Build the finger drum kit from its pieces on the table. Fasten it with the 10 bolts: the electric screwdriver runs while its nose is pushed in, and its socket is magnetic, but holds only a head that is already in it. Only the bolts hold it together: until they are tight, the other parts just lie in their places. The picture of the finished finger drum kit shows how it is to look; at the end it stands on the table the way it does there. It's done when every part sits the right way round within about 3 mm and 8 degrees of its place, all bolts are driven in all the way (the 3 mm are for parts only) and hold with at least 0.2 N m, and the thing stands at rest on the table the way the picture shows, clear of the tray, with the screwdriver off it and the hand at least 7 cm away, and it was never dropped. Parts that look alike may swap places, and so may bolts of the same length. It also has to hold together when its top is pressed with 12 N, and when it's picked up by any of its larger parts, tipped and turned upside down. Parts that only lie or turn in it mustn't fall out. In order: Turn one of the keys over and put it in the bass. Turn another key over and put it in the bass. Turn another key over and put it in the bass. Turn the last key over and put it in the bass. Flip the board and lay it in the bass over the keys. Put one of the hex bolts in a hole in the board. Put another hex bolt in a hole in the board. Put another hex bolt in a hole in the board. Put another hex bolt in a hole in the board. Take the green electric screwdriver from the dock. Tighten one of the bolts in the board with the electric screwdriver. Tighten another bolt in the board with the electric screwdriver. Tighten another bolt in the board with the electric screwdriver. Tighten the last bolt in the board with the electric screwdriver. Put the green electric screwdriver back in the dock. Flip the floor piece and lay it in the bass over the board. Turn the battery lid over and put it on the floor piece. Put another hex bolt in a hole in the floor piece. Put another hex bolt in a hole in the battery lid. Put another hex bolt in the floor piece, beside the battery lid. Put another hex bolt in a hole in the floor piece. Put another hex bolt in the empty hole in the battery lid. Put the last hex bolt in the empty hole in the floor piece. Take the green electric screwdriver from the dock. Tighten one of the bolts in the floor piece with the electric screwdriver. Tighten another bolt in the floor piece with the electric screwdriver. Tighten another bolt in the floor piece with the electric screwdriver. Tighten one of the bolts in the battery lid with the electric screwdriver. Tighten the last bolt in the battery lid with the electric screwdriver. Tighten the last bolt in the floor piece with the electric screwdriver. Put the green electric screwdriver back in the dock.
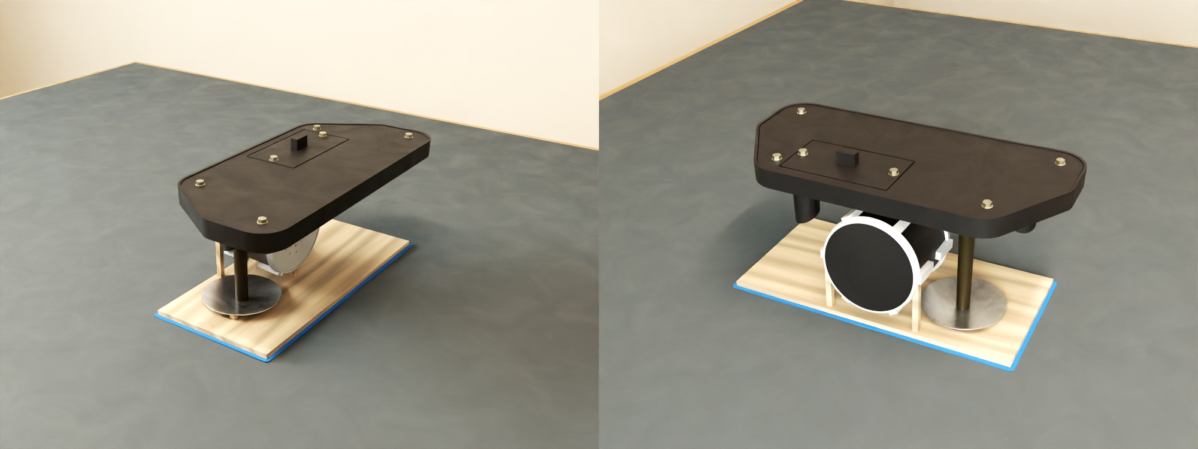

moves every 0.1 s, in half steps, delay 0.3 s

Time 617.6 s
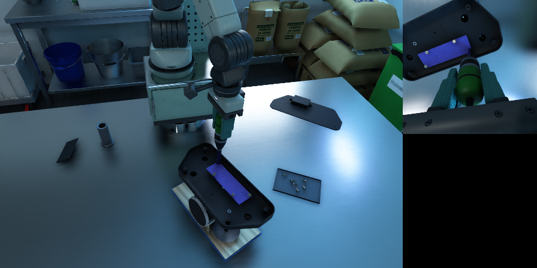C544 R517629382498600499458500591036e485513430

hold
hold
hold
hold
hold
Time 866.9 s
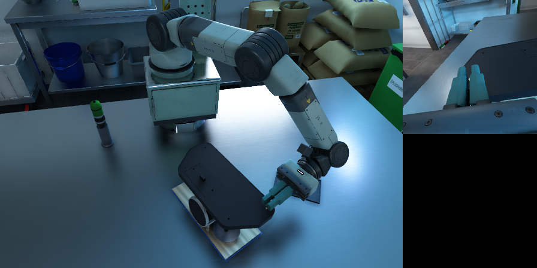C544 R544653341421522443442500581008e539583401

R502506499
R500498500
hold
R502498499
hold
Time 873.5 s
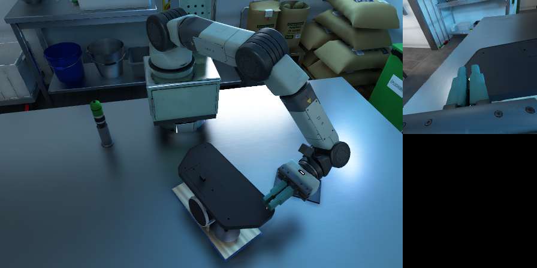C544 R545653341420522444442500582008e540584402

hold
hold
hold
hold
hold
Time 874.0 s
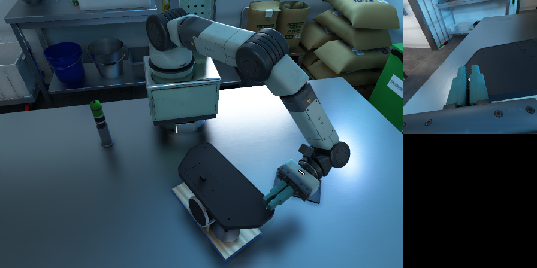C544 R545653341420522444442500582008e540584402

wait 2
R497500500
R497498500
R497498500
hold
R500502500
R500504500
R500506500
R500506500
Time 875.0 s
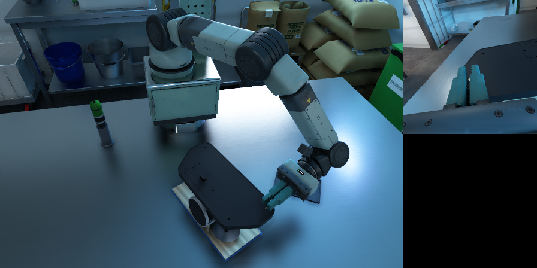C544 R544653341420522444442500582008e540583402

R500504500
R500504500
R502504499
R502504499
R500504500
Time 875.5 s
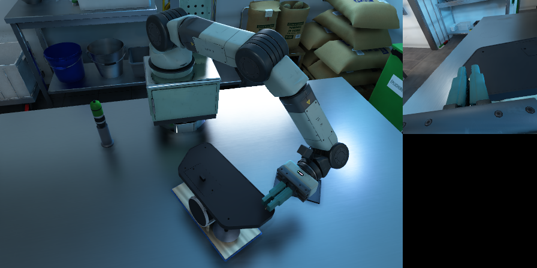C544 R544654341420522444442500582008e540584402

R500504500
hold
hold
R500500500
hold
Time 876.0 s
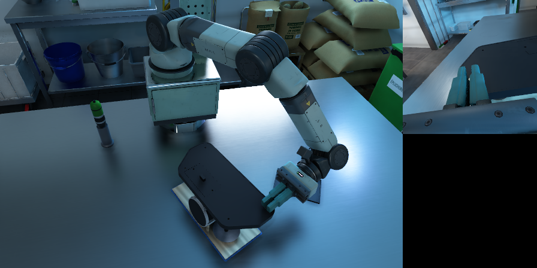C544 R545655341420522444442500582008e540585402

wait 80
R500500500500500500514
R500500500500500500505
hold
hold
hold
hold
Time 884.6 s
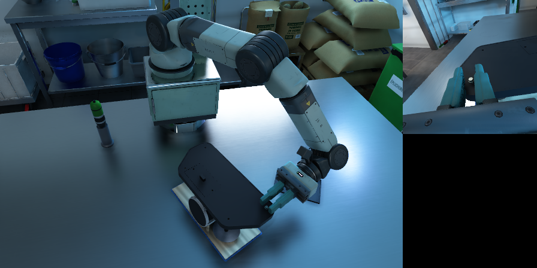C544 R545655341420522444442500582022e540585402

R500496500
R499482498
R503476500506496495500
R512488508521490482500
R520502514534486472504
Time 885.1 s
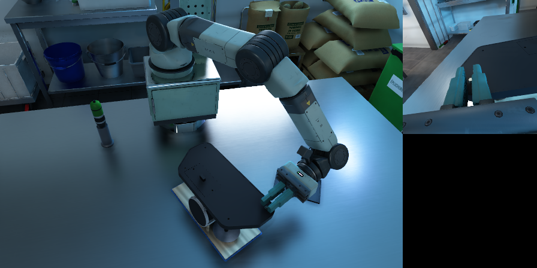C544 R545654341420522444442500582013e540585402

R524506519542484467500
R527508522546482464500
R529508522546480461500
R531508524544480462500
R532504525546480464500e425464474
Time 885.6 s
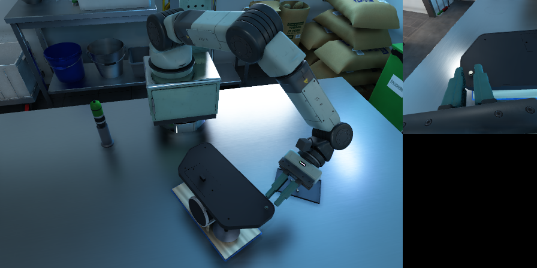C544 R548652343432548444434493575017e533569400

R532504528544480465500
R532504531546478464500
R536502533545474467500
R540500537544472468500
R543500542540466474500
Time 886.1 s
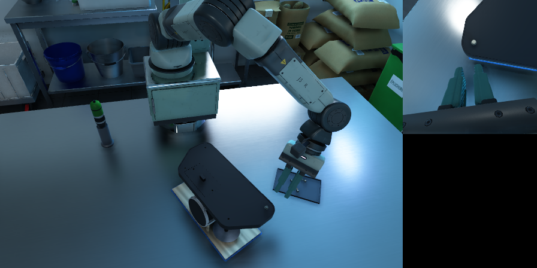C544 R558654351468588466417491555017e515557394

R549500545536458477500
R554504548527452485500e488540479
R556512550515444493500
R555528553506440498500
R552546553502442499500
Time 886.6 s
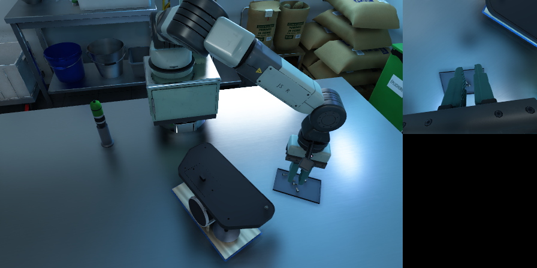C544 R569654362497600496402498522017e501560387

R549562548500444500500
R543576542500448500500
R541582539499452498500
R538582536499456498500
R533570530500464500500e536558506
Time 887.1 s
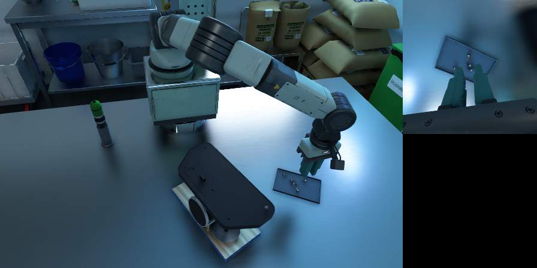C544 R584665376499600501405500468017e510571386

R524552522500476500500
R514532514499486498500
R507514505499492498500
hold
hold
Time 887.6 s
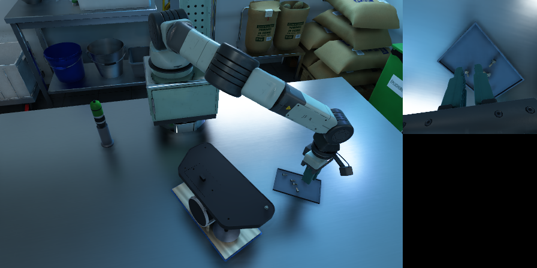C544 R592683384499600500421500439017e521586387

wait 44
R501504502
R504514505500496500500
R507522505500494500500
R505522503500494500500
R504522502
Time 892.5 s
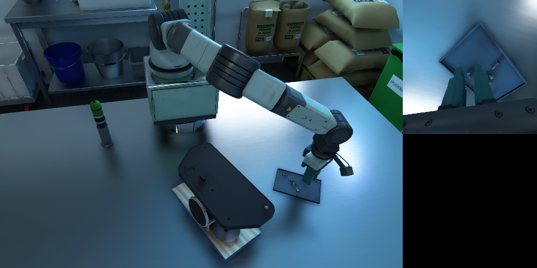C544 R593685384500600500422500437017e521587388

R500518500
R500512500
R500506500
hold
hold
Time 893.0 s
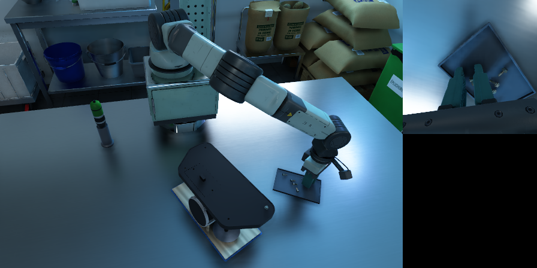C544 R594690385500600500425500434017e524591389

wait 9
R500500500500500500483
hold
hold
hold
hold
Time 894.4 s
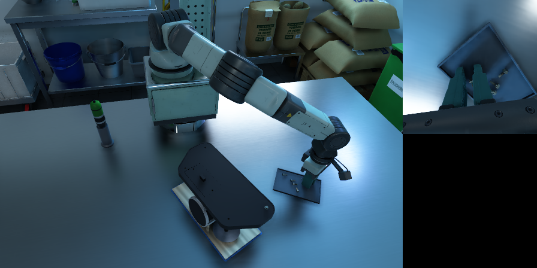C544 R594691385500600500425500434009e524591389

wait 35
R500498500
R499486498
R496468498500504500500
R482448497493522498500e478450493
R466430494487542498500
R458420494483554496500
R455420491483558496500
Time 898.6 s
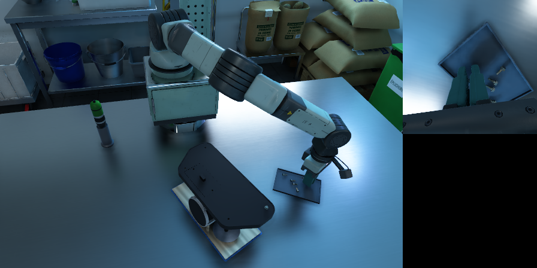C544 R593688385500600500424500435008e523589388

R453422490483560496500e470412517
R448424489483562499500
R448434489483558501500
R447438487483560501500
R450444490484560503500
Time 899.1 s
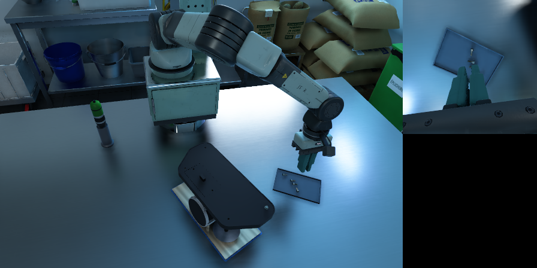C544 R582667382501599484402497479008e514564390

R450446490484560506500
R447450493484560509500e499462527
R445458494482560510500
R446466496483558511500
R446466498488558513500
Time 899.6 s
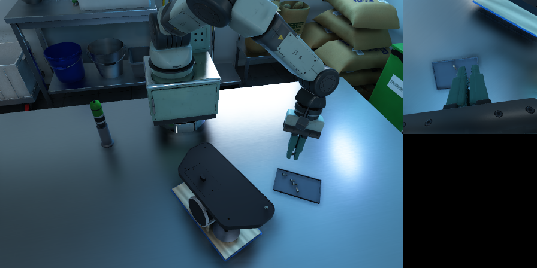C544 R568650380487595472406497535008e511546398

R445472500489560515500
R445476500489560515500e504500502
R445482500492558515500
R442488500494560518500
R446490501497558518500
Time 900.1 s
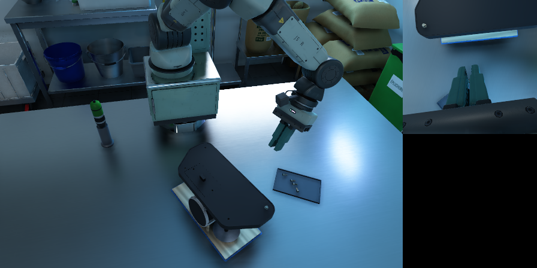C544 R555641379464589473435497576008e512540404

R447492503497558518500
R446492504498560520500
R451496505501558520500
R451500505504558517500
R453504506506558516500e477528470
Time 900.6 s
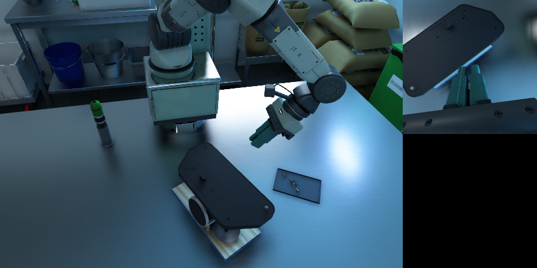C544 R540637379440580495486497599008e511543402

R453506506507560518500
R455508506509560516500
R458508507510560515500
R458508507512560514500
R460508505515560511500
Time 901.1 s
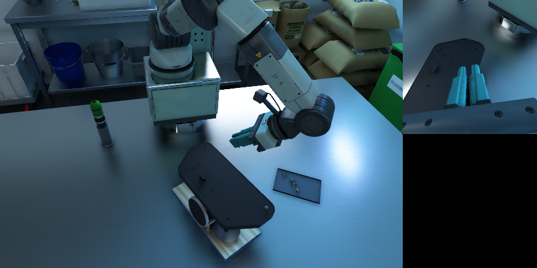C544 R525637381436567537547497588008e507549395

R461512504516560510500
R463514503515558508500e437530472
R462516501516558507500
R462514501517560504500
R465512499518558503500
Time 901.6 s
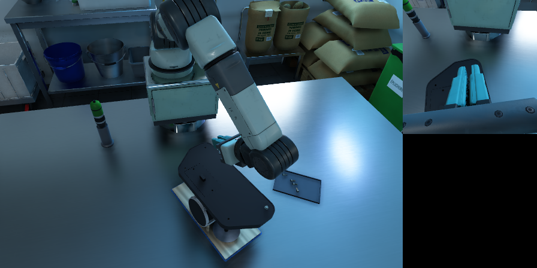C544 R514639382460554574587497549008e496557387

R466512497518560500500
R466512497519560497500
R466512494519560497500
R467514492519558497500
R465516490516556497500
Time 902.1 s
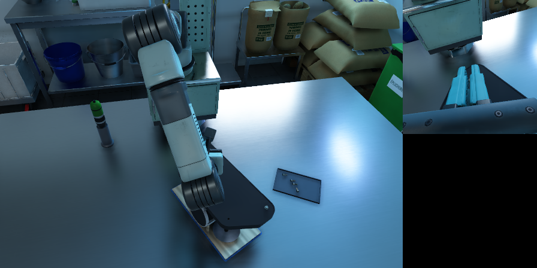C544 R505643382500540592600497501008e476564382

R469516492515550496500
R481516493510536497500
R490516495504520499500
R496512498
hold
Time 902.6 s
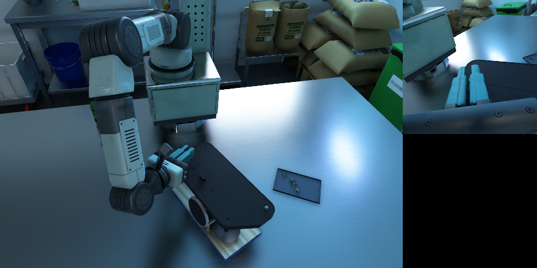C544 R495647380554523581583499444008e455569383

R500500500500500500500
hold
hold
hold
hold
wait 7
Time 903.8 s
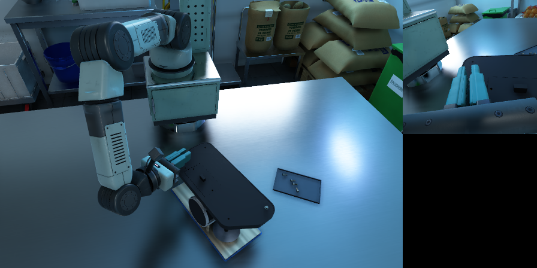C544 R494649379562521576578500437008e451571383

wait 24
R506502495
R514504488
R520506483
R524508479
R521510482
R514510488
R506506495
hold
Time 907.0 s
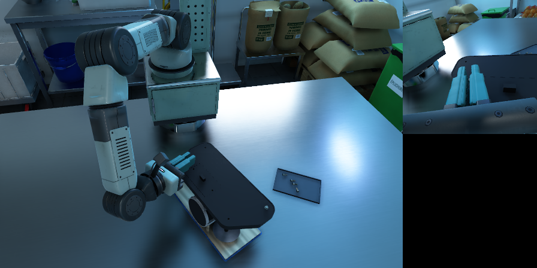C544 R498650376561521576578500437008e454574382

hold
R500500500
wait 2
R500502500
R500504500
R500504500
R502504499
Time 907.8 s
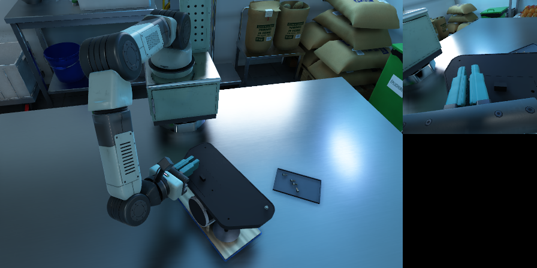C544 R500652374562521576578500437008e455576381

hold
R499502498
R497504500
R498506501
R500500500
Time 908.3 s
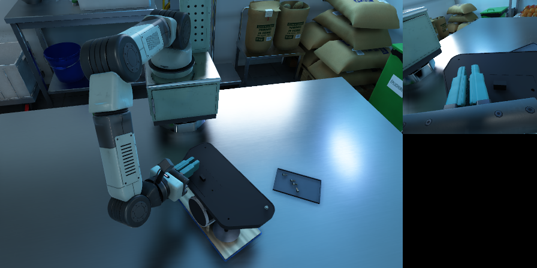C544 R500653374562521576578500437008e455577381

hold
hold
hold
hold
hold
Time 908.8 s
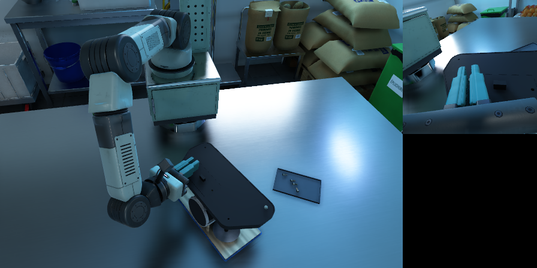C544 R500653374562521576578500437008e455577381

hold
hold
hold
hold
hold
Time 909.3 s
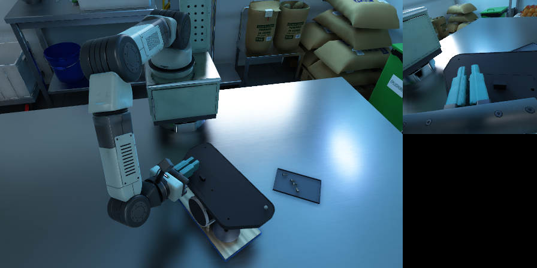C544 R500653374562521576578500437008e455577381

hold
hold
R498502501
R498504501
hold
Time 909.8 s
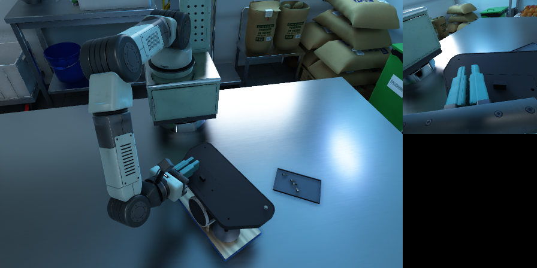C544 R500653374562521576578500437008e455577381

R500500500
hold
hold
hold
hold
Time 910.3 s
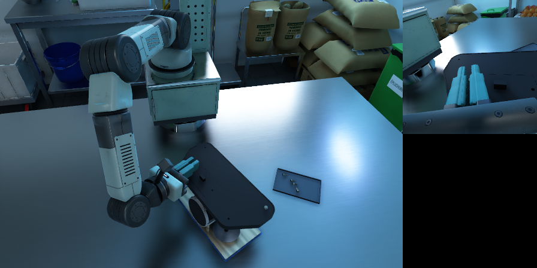C544 R500653374562521576578500437008e455577381

hold
hold
hold
hold
R500498503
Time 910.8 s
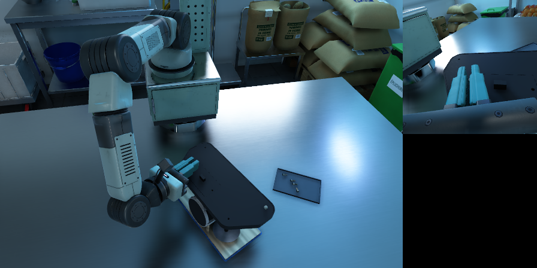C544 R500653374562521576578500437008e455577381

hold
R500500500
R500504500
R501504502
R500504500
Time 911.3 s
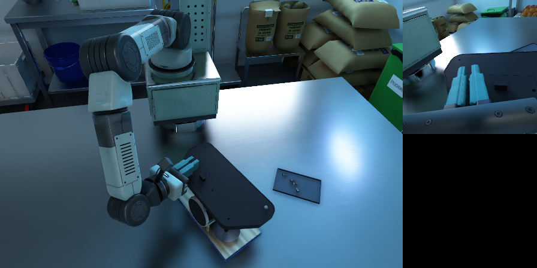C544 R500652375562521576578500437008e455576381

R500504500
R500504500
R502504499
R500504500
R500504500
